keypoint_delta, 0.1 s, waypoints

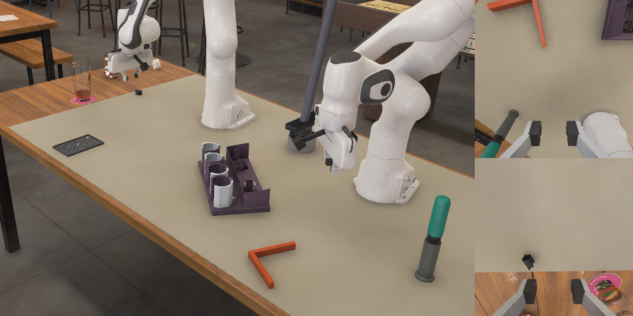R -409 781 2202, -1 100 1, -71 0 -71, 40. L 264 658 1247, 0 100 0, -19 0 98, 29. Camera 888, 2 46 89, 100 -4 0

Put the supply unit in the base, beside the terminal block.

R522525552502500498500500500 L500500500500500499500500499
